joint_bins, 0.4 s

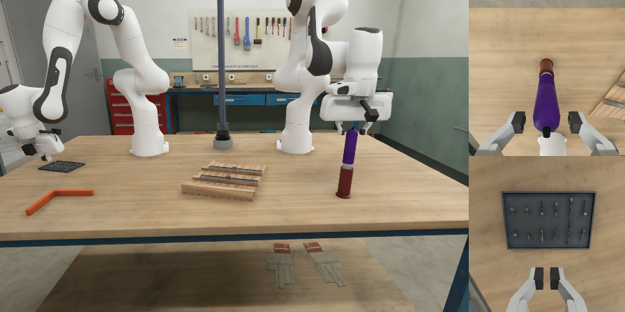R joints -13 20 -36 144 7 32 -39, 301 -697 823, -24 8 -97, 29 96 0, 8. L joints 22 0 -27 137 0 43 -4, 549 395 979, 0 0 -100, 0 -100 0, 54. Camera 1343 5 1186, -94 4 -33, 4 100 0

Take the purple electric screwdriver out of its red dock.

128 128 128 128 128 128 128 29 128 135 129 130 133 120 124 171
